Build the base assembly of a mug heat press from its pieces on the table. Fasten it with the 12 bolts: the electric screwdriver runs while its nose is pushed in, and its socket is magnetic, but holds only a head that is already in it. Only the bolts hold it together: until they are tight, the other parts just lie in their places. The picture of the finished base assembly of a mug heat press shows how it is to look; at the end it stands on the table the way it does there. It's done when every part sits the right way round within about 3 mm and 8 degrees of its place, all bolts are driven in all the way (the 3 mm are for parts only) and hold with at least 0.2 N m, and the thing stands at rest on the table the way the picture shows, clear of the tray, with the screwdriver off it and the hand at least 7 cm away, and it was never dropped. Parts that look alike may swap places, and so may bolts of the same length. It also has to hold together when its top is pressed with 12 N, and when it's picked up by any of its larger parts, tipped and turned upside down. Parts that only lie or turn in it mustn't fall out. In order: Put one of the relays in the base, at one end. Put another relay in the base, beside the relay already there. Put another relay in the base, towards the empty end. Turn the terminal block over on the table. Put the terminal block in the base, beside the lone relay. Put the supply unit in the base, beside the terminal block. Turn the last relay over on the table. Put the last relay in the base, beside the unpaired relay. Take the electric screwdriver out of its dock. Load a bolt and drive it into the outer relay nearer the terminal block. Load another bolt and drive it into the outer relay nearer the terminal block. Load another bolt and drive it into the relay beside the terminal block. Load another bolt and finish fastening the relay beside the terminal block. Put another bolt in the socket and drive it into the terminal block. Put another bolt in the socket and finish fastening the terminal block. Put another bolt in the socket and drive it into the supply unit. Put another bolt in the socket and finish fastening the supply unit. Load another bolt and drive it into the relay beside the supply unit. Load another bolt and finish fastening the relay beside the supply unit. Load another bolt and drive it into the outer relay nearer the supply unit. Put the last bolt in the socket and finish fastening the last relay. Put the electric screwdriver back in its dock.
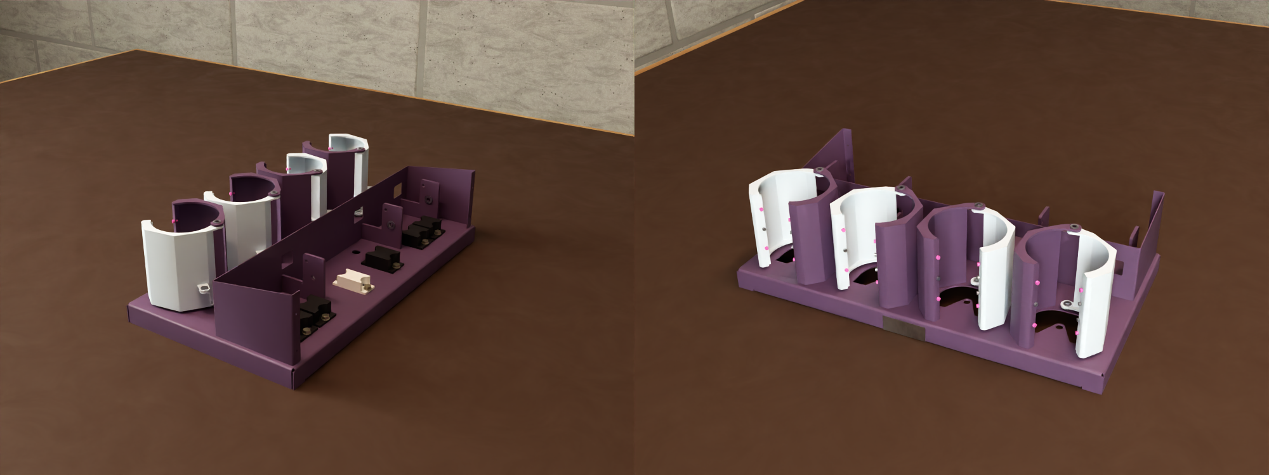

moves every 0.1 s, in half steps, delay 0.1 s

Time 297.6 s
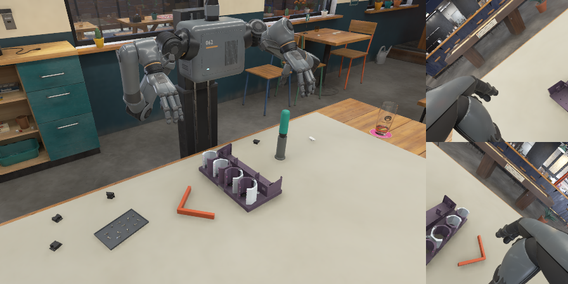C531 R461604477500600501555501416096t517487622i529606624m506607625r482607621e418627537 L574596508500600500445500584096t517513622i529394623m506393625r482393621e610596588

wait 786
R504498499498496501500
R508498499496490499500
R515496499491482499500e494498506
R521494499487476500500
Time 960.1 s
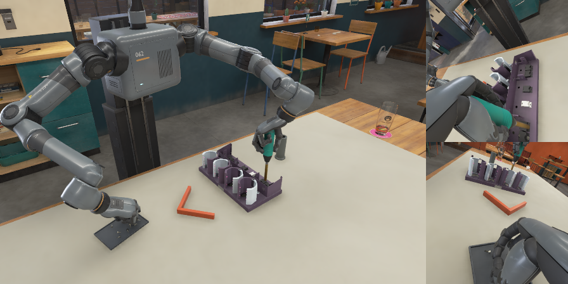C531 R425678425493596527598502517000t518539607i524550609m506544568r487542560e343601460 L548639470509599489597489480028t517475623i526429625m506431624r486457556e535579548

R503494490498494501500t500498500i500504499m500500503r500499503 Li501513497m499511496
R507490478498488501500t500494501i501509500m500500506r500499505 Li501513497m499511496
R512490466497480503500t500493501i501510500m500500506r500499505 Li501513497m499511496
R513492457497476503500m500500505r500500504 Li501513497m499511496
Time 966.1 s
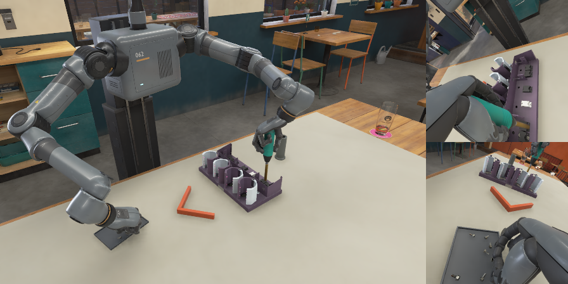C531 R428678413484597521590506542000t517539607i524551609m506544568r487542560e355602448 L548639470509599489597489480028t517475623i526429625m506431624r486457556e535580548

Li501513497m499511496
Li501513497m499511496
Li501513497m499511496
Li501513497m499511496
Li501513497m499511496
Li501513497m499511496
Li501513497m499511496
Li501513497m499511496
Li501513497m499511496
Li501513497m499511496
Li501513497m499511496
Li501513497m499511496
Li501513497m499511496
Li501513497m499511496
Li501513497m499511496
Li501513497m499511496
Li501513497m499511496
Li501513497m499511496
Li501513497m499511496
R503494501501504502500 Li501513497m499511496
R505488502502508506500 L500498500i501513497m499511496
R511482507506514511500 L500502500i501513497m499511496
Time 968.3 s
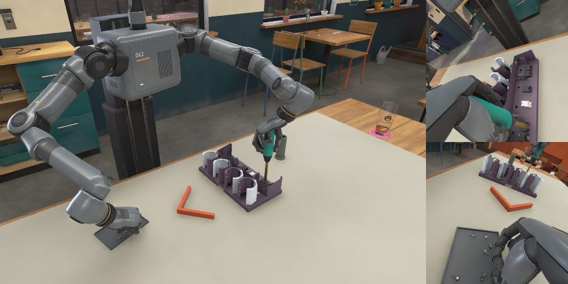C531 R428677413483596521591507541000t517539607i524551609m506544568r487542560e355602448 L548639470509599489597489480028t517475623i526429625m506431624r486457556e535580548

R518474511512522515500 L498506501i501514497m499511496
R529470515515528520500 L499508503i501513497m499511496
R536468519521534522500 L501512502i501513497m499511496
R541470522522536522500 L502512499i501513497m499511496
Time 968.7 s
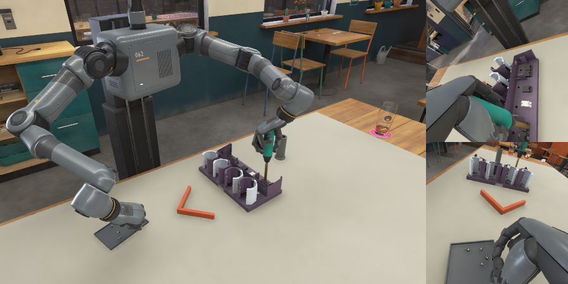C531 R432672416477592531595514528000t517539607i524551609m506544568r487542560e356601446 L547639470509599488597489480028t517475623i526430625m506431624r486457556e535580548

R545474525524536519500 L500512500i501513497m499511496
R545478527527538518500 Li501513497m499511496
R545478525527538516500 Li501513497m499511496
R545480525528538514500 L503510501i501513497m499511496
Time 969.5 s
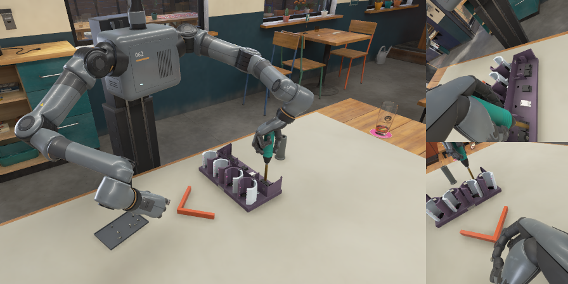C531 R451661428487564576592537485000t517539607i524551609m506544568r487542560e363604444 L547640470509599488597489480028t517475623i526430625m506431624r486457556e535580548

R544488529532538501500 L501510502i501513497m499511496
R544490529532538501500 Li501513497m499511496
R542490530532536500500 Li501513497m499511496
R543492534532536495500 Li501513497m499511496
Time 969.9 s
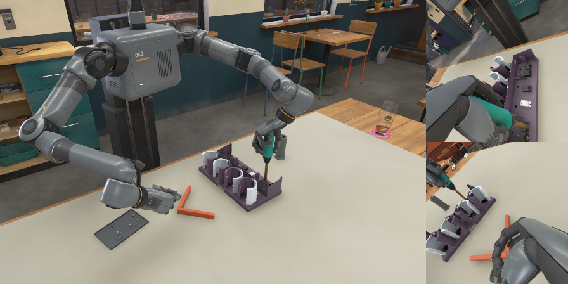C531 R461658435509544589584545470000t517539607i524551609m506544568r487542560e362608448 L547640470509599488597489480028t517475623i526430625m506431624r486457556e535580548

R543494534532538493500 L501510502i501513497m499511496
R542496534531538491500 Li501513496m499511496
R543496534530538489500e484524539 Li501513497m499511496
R543498534528536488500 Li501513497m499511496
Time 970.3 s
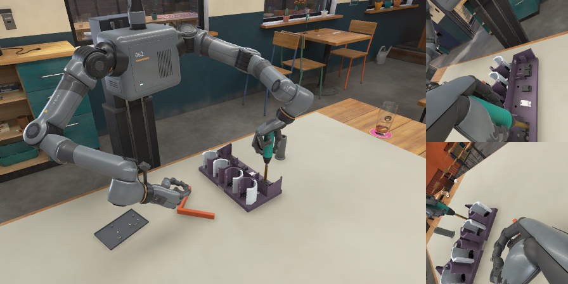C531 R472655443536521591576550459000t517539607i524551609m506544568r487542560e360614455 L547640470509599488597489480028t517475623i526430624m506431624r486457556e535580548

R541502532527536486500t502502499 Li501513497m499511496
R533506529523530488500 Li501513497m499511496
R527508522518524490500 Li501513497m499511496
R517506513510516492500t501502499 Li501513497m499511496
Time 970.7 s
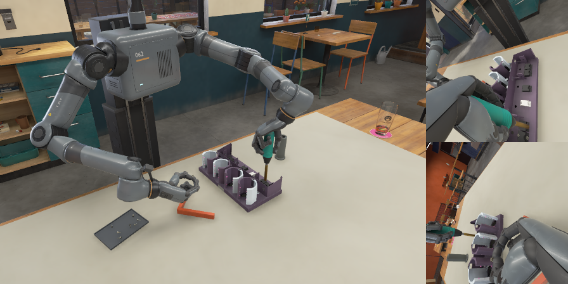C531 R481655449559499581570552450000t518539607i524551609m506544568r487542560e358620465 L547640470509599488597488480028t517475623i526430624m506431624r486457556e535580548

R508504506505508496500 L502510499i501513497m499511496
R504504501 Li501513497m499511496
L501510502i501513497m499511496
Li501513497m499511496
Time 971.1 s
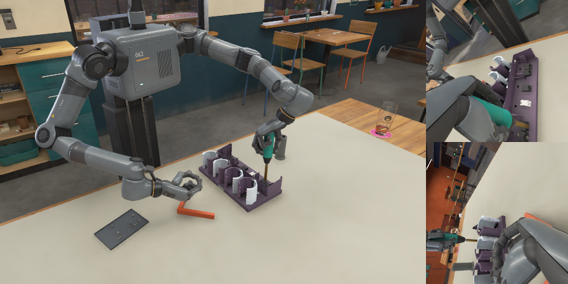C531 R484655451565493576568552448000t518539607i524551609m506544568r487542560e359623469 L547641470509599488597489480028t517475623i526430624m506431624r486457556e535580548

Li501513497m499511496
R500500500 Li501513497m499511496
Li501513497m499511496
Li501513497m499511496
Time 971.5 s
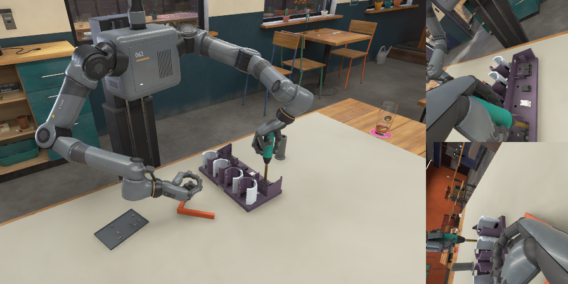C531 R484655451564493576568552448000t518539607i524551609m506544568r487542560e359623469 L547641470509599488597488480028t517475623i526430624m506431624r486457556e535581548

Li501513497m499511496
L501510502t500473491i500514497m499510497
Lt497473491i500514497m499509497
Li500514496m499510496
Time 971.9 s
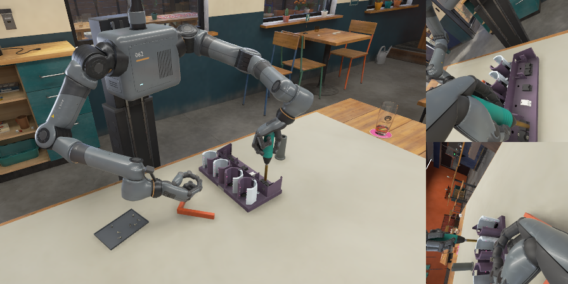C531 R484655451564493576568552448000t518539607i524551609m506544568r487542560e359623469 L547641470509599488597488481028t519475623i526429624m506432624r486457556e535581548

Li501514496m499510496
Lt502473491i501513497m499511496
L501506502i501513497m499511496
L501502502i501513497m499511496
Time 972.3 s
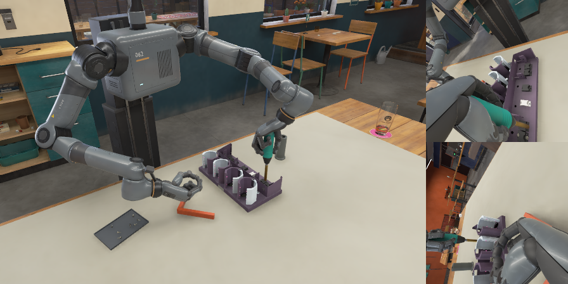C531 R484655451564493576568552448000t518539607i524551609m506544568r487542560e359623469 L547641470509599488597488480028t517475623i526430624m506431624r486457556e535581548

L503496501i501513497m499511496
L503490501i501513497m499511496
L501482502i501513497m499511496
L498472501i501513497m499511496
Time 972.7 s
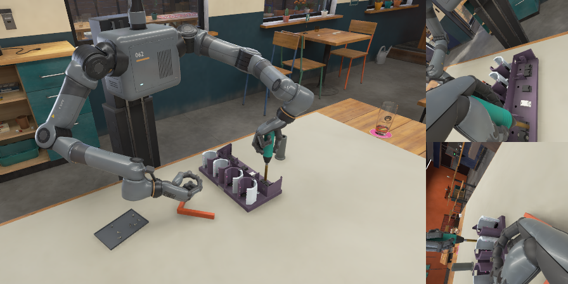C531 R484655451564493576568552448000t518539607i524551609m506544568r487542560e359623469 L548640470509599489597489480028t517475623i526429624m506431624r486457556e535580548

L498466501i501514497m499511496
L497472503i501514497m499511496
L499478503i501514497m499511496e505486502
L500488500i501513496m499511496
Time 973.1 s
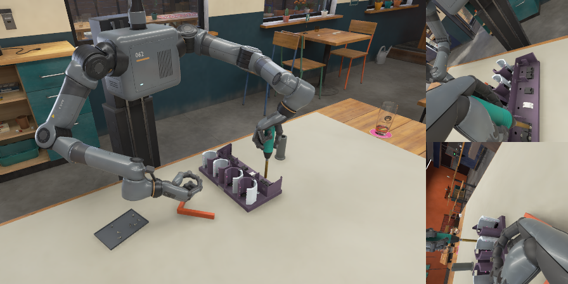C531 R484655451564493576568552448000t518539607i524551609m506544568r487542560e359623469 L547634470509599488597489480028t517475623i526429624m506431624r486457556e536578549

Li501513496m499511496
L498498501i501513496m499511496
Li501513497m499511496
Li501513497m499511496
Li501513497m499511496
